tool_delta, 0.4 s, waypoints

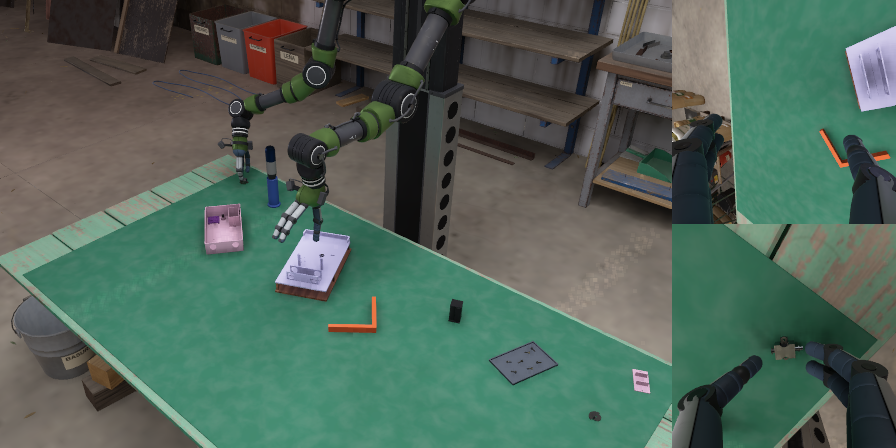R -369 1187 2168, 0 100 0, 6 0 100, 47, tips 0 -33 146, 12 31 147, -12 31 147. L -109 953 1395, -32 88 -35, 60 47 65, 126, tips 0 75 145, 12 -74 147, -12 -74 147. Base. Camera 1231, -1 55 84, 100 1 0

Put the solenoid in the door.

R500500528500500500499t500499500i500500500m500500500 L500500500 B500500500
